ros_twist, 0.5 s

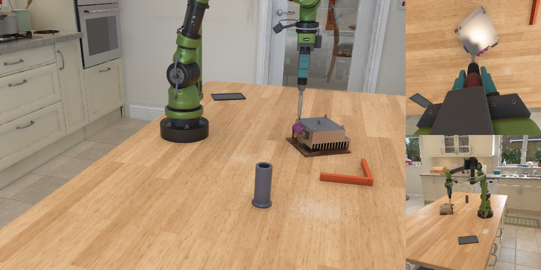R 378 63 233, 1 0 -100, 9 -100 0, 35. Camera 464 -1164 485, -30 88 -36, 95 32 0

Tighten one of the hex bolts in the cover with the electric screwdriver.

twist: {linear: {x: 0.002, y: 0.001, z: -0.009}, angular: {x: 0.00, y: 0.00, z: 0.00}}
gripper: {position: 0.000}
